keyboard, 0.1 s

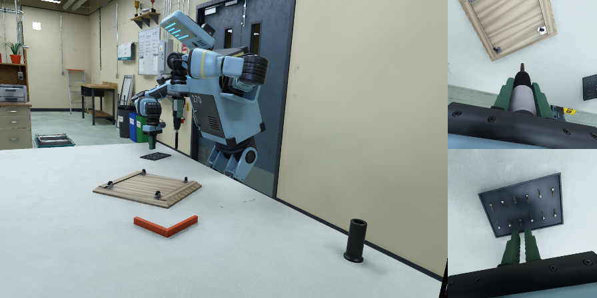R -365 372 1727, 0 100 0, -45 0 -89, 10. L -181 143 1327, 1 100 0, -55 0 83, 31. Base. Camera 419, 1 20 98, 100 -6 0

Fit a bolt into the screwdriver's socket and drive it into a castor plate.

R> f2 x2 L> x31
